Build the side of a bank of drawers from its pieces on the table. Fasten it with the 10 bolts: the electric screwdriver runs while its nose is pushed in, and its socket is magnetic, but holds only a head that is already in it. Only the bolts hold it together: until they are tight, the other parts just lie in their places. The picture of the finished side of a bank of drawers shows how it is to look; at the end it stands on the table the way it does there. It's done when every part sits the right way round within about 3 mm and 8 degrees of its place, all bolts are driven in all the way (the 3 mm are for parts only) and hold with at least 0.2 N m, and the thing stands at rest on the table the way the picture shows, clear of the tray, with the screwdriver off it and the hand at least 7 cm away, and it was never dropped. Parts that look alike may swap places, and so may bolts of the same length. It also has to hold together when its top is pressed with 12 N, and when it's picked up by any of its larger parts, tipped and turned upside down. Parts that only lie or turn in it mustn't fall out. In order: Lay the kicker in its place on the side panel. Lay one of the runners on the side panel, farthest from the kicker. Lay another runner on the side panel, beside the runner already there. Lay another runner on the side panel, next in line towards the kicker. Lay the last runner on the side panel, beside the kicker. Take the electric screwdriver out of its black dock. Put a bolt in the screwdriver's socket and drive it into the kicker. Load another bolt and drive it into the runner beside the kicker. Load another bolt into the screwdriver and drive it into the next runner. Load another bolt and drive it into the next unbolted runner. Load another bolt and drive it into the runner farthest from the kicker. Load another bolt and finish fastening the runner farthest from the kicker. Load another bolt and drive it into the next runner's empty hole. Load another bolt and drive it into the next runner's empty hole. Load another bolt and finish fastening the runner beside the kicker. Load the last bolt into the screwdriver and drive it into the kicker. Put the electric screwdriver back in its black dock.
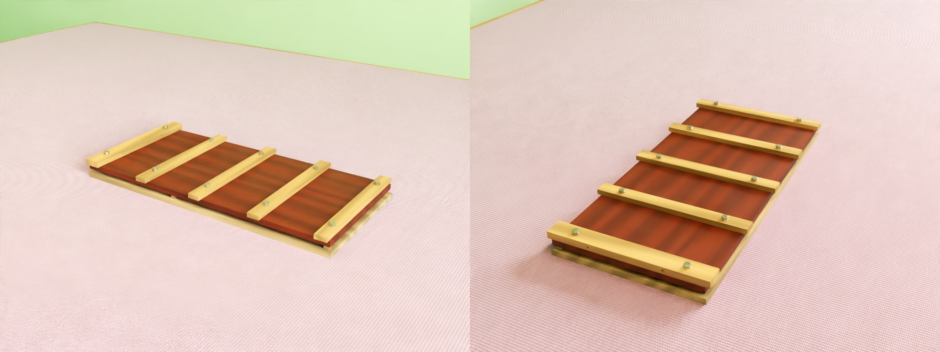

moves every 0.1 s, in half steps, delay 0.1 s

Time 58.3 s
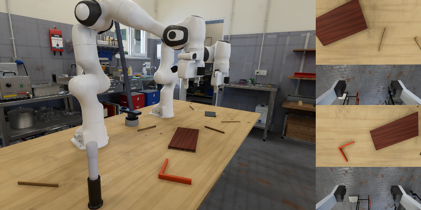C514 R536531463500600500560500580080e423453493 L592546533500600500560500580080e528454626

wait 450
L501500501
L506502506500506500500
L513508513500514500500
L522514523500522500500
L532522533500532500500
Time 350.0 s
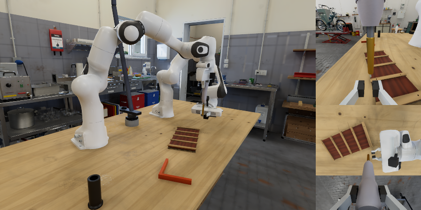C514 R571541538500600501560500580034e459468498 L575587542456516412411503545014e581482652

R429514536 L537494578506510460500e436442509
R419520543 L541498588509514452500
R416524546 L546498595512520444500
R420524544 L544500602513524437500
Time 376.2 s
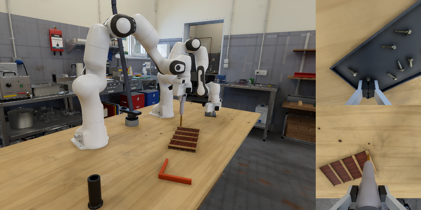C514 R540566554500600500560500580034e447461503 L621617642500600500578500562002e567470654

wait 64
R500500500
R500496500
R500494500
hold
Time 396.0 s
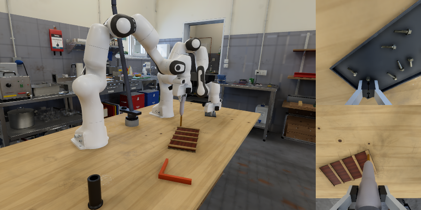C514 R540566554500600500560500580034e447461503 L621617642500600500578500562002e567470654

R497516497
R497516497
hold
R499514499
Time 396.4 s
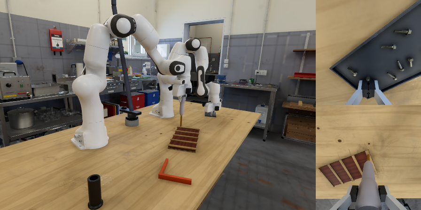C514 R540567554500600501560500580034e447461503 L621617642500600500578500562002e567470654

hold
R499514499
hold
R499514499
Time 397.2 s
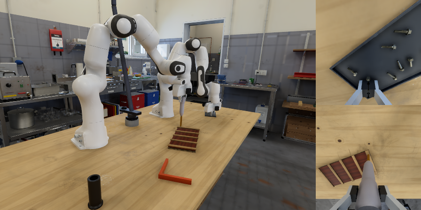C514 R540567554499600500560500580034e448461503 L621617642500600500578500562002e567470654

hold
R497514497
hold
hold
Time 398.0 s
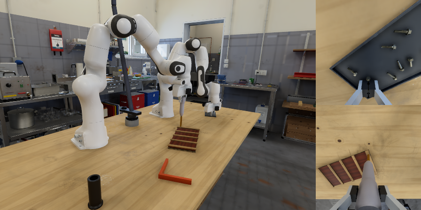C514 R540568554499600501560500580034e448461503 L621617642500600500578500562002e567470654

hold
hold
R497514497
hold
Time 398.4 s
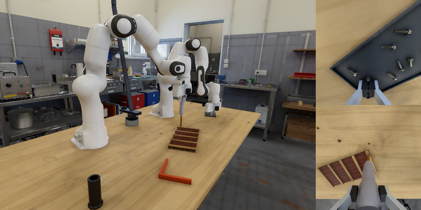C514 R540568554500600500560500580034e448462503 L621617642500600500578500562002e567470654

hold
R499514499
hold
hold
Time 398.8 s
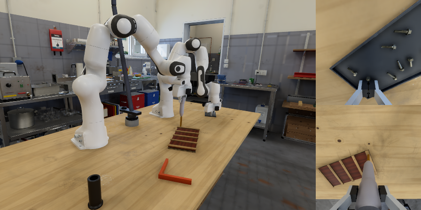C514 R540568554500600500560500580034e448462503 L621617642500600500578500562002e567470654

hold
R499514499
hold
hold
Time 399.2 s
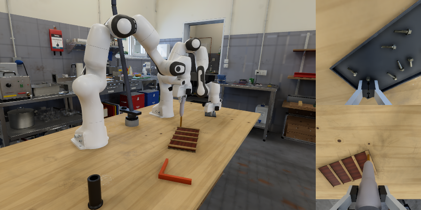C514 R540568554499600500560500580034e448462503 L621617642500600500578500562002e567470654

R499514499
hold
hold
R497514497
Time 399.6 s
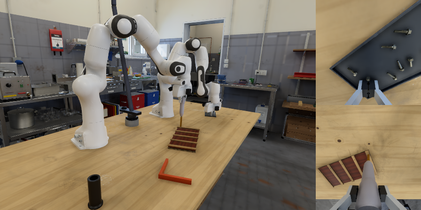C514 R540568554499600500560500580034e448462503 L621617642500600500578500562002e567470654

hold
hold
hold
R499514499
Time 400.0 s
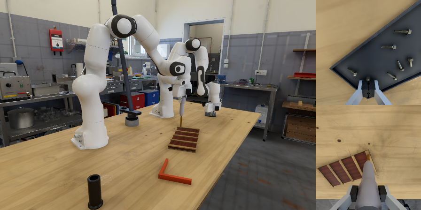C514 R540568554500600500560500580034e448462503 L621617642500600500578500562002e567470654

hold
hold
hold
hold
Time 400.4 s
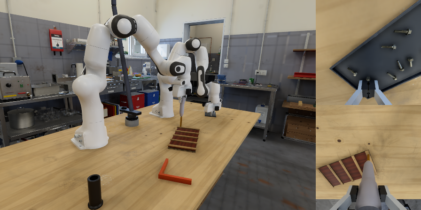C514 R540568554500600500560500580034e448462503 L621617642500600500578500562002e567470654

hold
hold
hold
hold
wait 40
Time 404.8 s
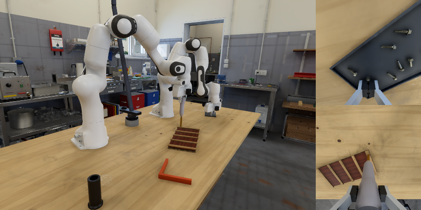C514 R540568554500600500560500580034e448462503 L621617642500600500578500562002e567470654

hold
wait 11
R499508499 L500496500
R500500500 L500490500
R508498509493500504500 L500480497499498501500
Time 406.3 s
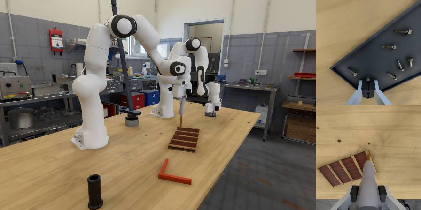C514 R540568554500600500560500580034e448462503 L621617642500600500578500562002e567470654

R518502521486500508500 L496472493497496503500
R525508531481500513500 L490462481493488504500
R526510533480500514500 L486454469490480507500
R526510536480500514500 L478452454484472513500
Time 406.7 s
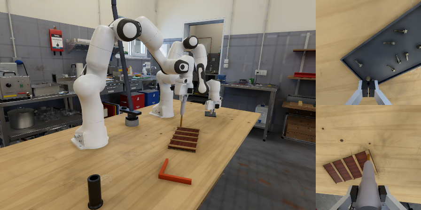C514 R543567558492599490560512579034e455466505 L620611640498600497575503566002e561466655

R525512537481498513500 L472450440480466517500
R524512536481498513500 L466454427474458522500
R524510533484500513500 L463456416473454527500
R518504527489500508500 L459462409473452532500
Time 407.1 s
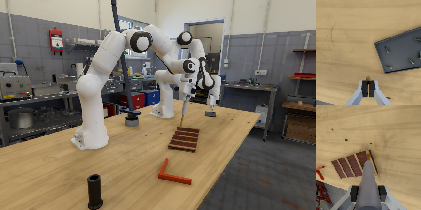C514 R549569565480595474557533576034e468478513 L614601628490598482555520581002e550460650

R514498520493500504500 L457466405474452536500
R507482510499500501500 L460470405474452539500
R500466500503500497500 L460472405475452541500
R501462496506500494500 L460474405477456545500e504502501
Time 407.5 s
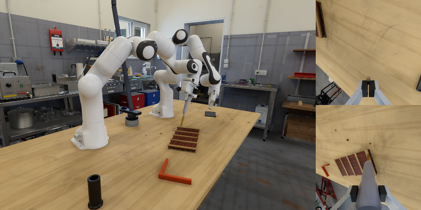C514 R552569569476592468555540573034e473485518 L605593609477588459515545588002e544457642

R506470492507500496500 L462476403480458548500
R516466482507500496500 L462480403480460551500
R524446476510500493500 L459484403481462552500
R527434468513500490500 L457488405482466554500e553526549
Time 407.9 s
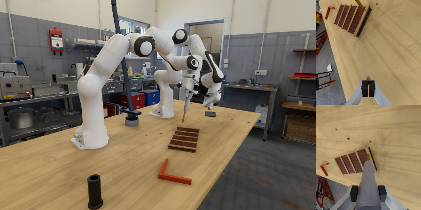C514 R553562567480594473557534575034e470480515 L597589588467571438469554578002e546457643

R532434455514502489500 L456492403482468556500
R535436447517500489500 L456496403485472559500
R537440441517500489500 L456498403487476561500
R545450434516500487500 L457500408488478559500
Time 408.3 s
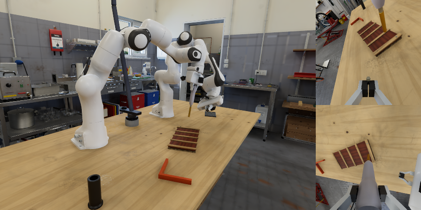C514 R560548559487598483559521578034e465473508 L588587568459547422432541561002e560464652

R547458431516500487500 L457502410489482555500
R546466433514502489500 L461502418491486548500
R540468444513502490500 L466504425494490540500e565566501
R529476461509500494500 L472504440494494528500
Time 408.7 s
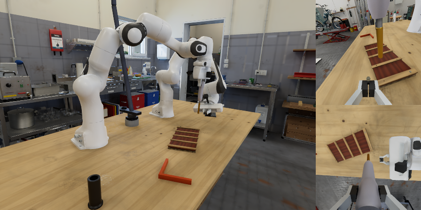C514 R569539544496600495560506580034e461470502 L579586549455524414414513548002e576478655

R519482473506500494500 L478504454497496520500
R509490486 L486502472497496511500
R503494494 L490500481499498504500
hold
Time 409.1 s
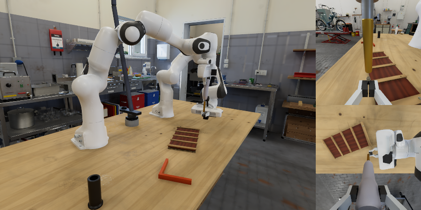C514 R574535538500600500560499580034e461469499 L574587539455514412411501545002e584487654

R500498500
L500502500
hold
hold
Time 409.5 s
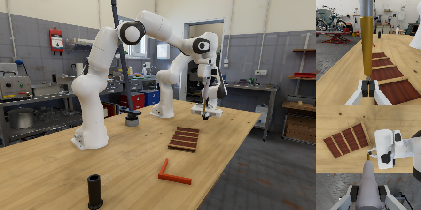C514 R574535538500600500560500580034e461469499 L573587538456514411411500545002e585487653

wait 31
R500504500
R499510499
R499514499
R500512500
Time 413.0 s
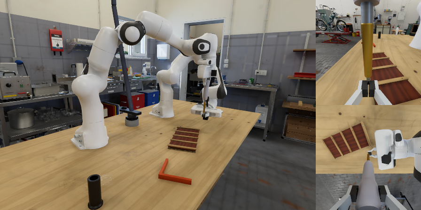C514 R574537538500600500560500580034e461469499 L574587538456514411411500545002e585487653

R500508500
R500504500500494500500
R500500500500466500500 L500498500
R501500501500434500500
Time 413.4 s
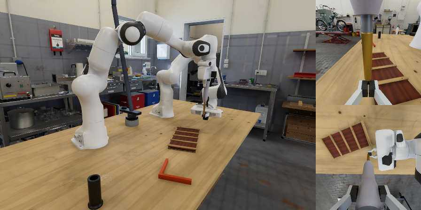C514 R574539538500600500556500583034e461469499 L574587538456514411411500545002e585487653

R500500503500418500500
R500500503500418500500
R499500501500418500500
R499500501500418500500
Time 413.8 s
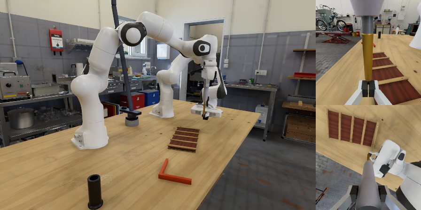C514 R574539538500600500499500600034e462470497 L574587538456514411411500545002e584487653

R499498501500418500500
R500500500501430501500
R500498500501490501500
R500498500500552500500
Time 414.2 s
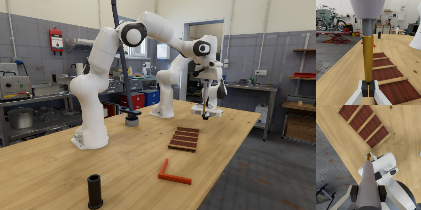C514 R574539538500600500449500586034e463470496 L573587538456514411411500545002e584487653

R500498500500580500500
R500498500501582501500
R500498500501580501500
R499498501500580500500
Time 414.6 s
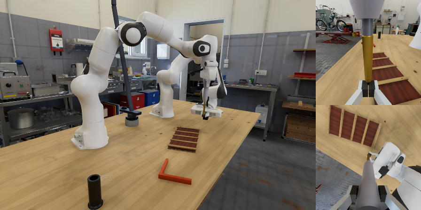C514 R574539538500600500505500600034e462470497 L573587538456514411411500545001e585487653

R500498500500580500500
R499498499501576501500
R499500499501548501500
hold
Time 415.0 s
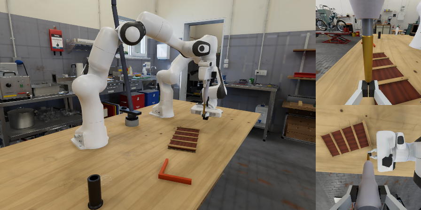C514 R574539538500600501558499581034e461469499 L573587538456514411411500545001e585487653

hold
hold
hold
hold
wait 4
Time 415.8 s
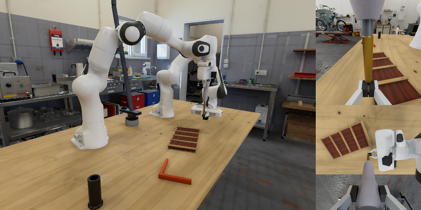C514 R574539538500600500559500580034e461469499 L573587538456514411411500545001e585487653

hold
hold
hold
hold
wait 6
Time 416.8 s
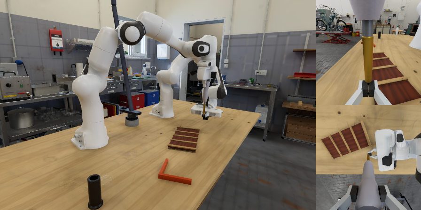C514 R574539538500600500559500580034e461469499 L573587538456514411411500545001e584487653

hold
L500500500500500500514
L500500500500500500513
hold
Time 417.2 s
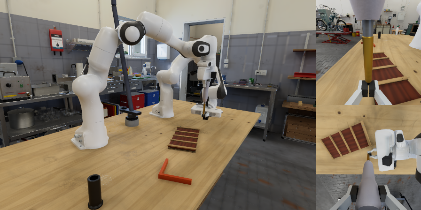C514 R573539538500600500559500580034e461469499 L573587538456514411411500545009e584487653

hold
hold
R500498500499502499500
hold
hold
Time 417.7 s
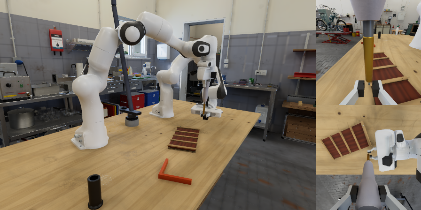C514 R573539538500600500560500580034e461469499 L573587538456514411411500545014e585487653

hold
hold
hold
hold
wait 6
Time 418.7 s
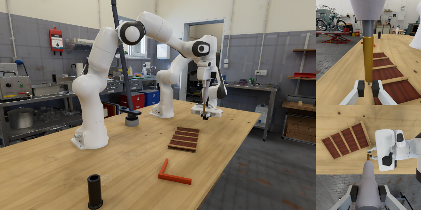C514 R573539538500600500560500580034e461469499 L573587538456514411411500545014e585487653

hold
hold
hold
hold
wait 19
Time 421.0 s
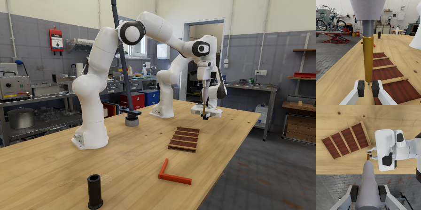C514 R573539538500600500560500580034e461469499 L573587538456514411411500545014e585487653

hold
hold
hold
hold
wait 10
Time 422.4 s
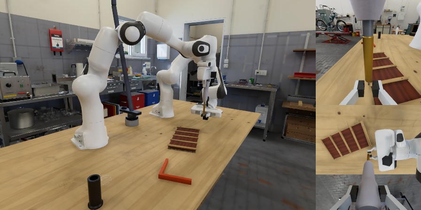C514 R573539538500600500560500580034e461469499 L573587538456514411411500545014e585487653

hold
hold
hold
hold
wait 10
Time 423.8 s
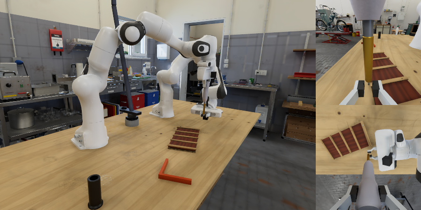C514 R573539538500600500560500580034e461469499 L573587538456514411411500545014e585487653

hold
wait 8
L503500503
R500498497 L506500509
R492500494 L508498517500500497500
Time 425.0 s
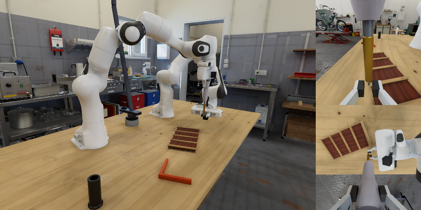C514 R573539538500600500560500580034e461469499 L574587538456514411411500545014e584487654

R480504491 L511496526500502492500
R459508492 L515494536497504483500
R436514492 L518494544496506473500
R418516493 L519494551495510460500
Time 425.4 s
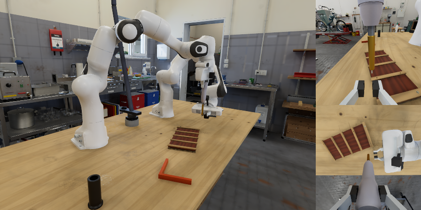C514 R569541537500600500560500580034e457466499 L576586543456516412411507546014e581483656

R405520492 L522492554492512449500
R401522496 L521494555492516441500
R402524497 L521498555492520435500e449458505
R417532500 L519500557491524433500
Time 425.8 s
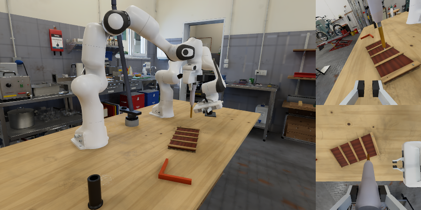C514 R550545535501600500560499580034e440458500 L581585555456527414424540552014e571474658

R435540499 L521502558491526433500
R459544498 L518502558492528432500
R482544501 L521502558494530433500
R494536503 L519504560494534436500
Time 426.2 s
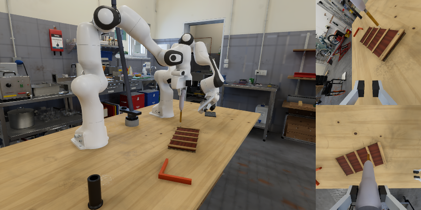C514 R536553535501600500560499580034e431455502 L585585567459544420465573558014e560466658

R497524503 L521506558495538438500
R500512503 L519508557496540439500
R500504500 L518508555496542442497e465482487
L518508558495544443500
